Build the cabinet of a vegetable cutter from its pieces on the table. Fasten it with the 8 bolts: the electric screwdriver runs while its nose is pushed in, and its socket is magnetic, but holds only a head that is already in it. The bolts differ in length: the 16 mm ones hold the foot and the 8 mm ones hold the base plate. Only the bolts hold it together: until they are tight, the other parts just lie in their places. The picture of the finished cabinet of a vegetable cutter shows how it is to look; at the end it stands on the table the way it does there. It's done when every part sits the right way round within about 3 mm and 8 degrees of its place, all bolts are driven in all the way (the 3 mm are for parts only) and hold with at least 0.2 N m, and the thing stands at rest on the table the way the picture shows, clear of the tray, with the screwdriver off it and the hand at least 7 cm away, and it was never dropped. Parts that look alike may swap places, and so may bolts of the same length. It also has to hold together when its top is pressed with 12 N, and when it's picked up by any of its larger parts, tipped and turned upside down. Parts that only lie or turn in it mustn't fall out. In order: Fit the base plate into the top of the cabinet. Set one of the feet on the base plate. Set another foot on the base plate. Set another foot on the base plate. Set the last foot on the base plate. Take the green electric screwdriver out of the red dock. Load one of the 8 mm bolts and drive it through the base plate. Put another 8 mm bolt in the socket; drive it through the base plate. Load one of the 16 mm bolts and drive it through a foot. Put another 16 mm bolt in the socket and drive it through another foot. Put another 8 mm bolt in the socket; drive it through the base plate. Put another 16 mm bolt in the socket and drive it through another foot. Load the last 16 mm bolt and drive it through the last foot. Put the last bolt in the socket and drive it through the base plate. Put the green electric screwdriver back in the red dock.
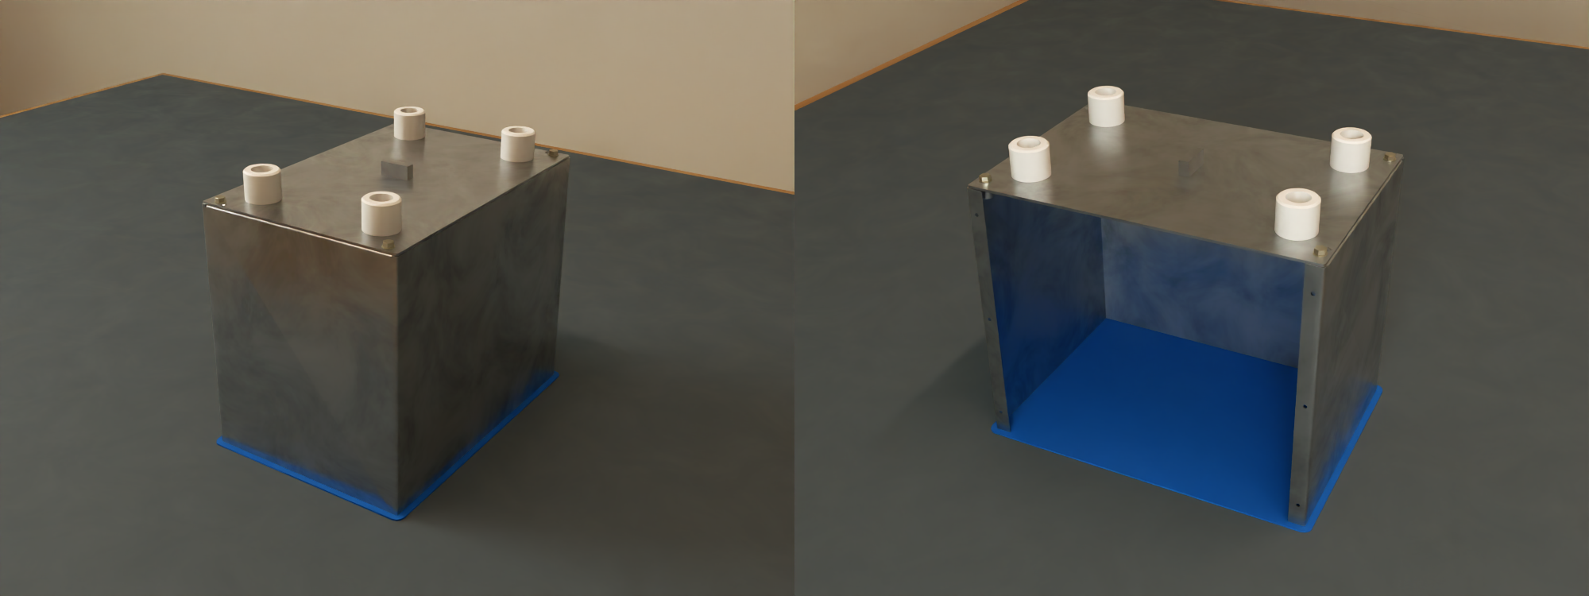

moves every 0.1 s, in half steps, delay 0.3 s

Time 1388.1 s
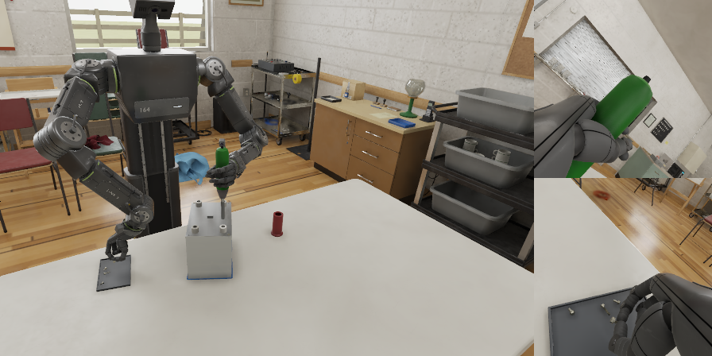C526 R395688470504592460412523543000t515533589i518543591m506538553r491536547l482535543e373585468 L469604467431489428428524565000t514455602i517435605m504461604r490450602l477449591e497622586

R515478490472460483500
R517478489470460485500e490500499
R518478487470462485500e480506500
R518476487470462485500
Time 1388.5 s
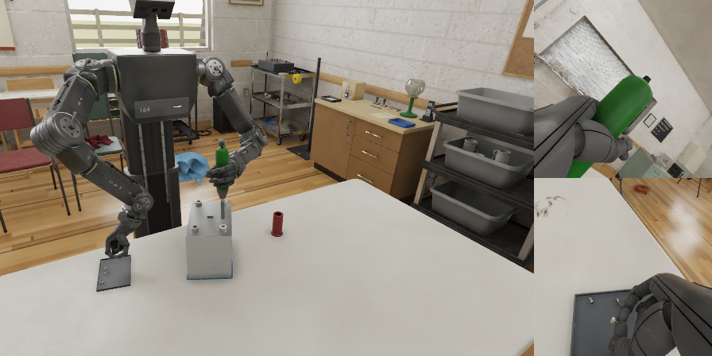C526 R397684468520584450408534521000t515533589i518543591m506538553r491536547l482535543e373581467 L469604467431489428428524565000t514455602i517435605m504461604r490450602l477449591e497622586

R520476486472460483500t501504498e477506500
R520476486472460483500e465512502
R521476487472460483500e451520505
R522474486472460483500t501504499e442524508
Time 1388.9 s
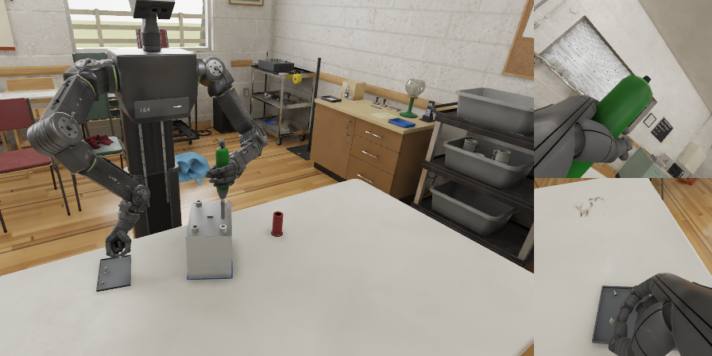C526 R401680466539573444410544493000t515533589i518543591m506538553r491536547l482535543e371582467 L469604467431489428428524565000t514455602i517435605m504461604r490450602l477449591e497622586

R522474486472460483500e439526510 Ll500501500
R524476484470460485500e436526513
R524478484470460485500e437526516
R522476483470460485500t501504498e438524518 Ll500502499
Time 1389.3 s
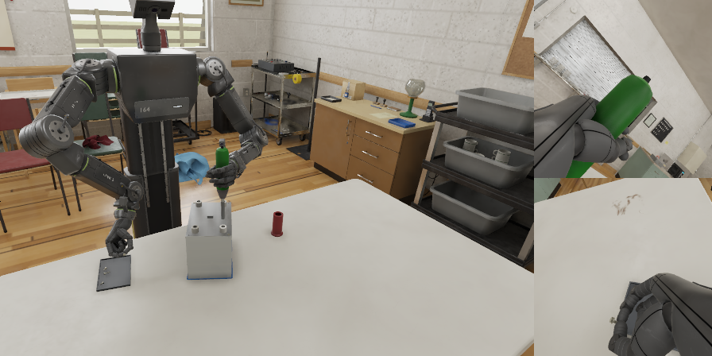C526 R406675463561558445421549463000t516533589i518543591m506538553r491536547l482535543e364584467 L469604467431489428428524565000t514455602i517435605m504461604r490450602l477449591e497622586

R520476483470460482500e438520520
R520474483470460482500t499504498i499497499e438516520
R520474483470460482500e442516522 L496496501l501501500
R494504506506508503500e513496496 L499496504
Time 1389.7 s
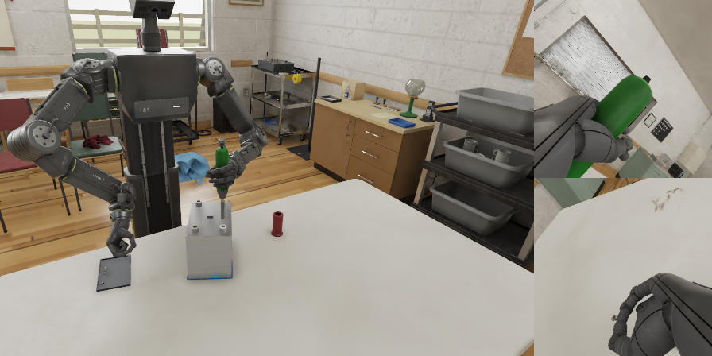C526 R411671460577544453436547439000t516534590i518542590m506538553r491536547l482535543e354588469 L469604467431489428428524565000t514455602i517435605m504461604r490450602l476449591e497622586

Rt500504498i501496498 L500496503
Rt500505498
Lt499474485
hold
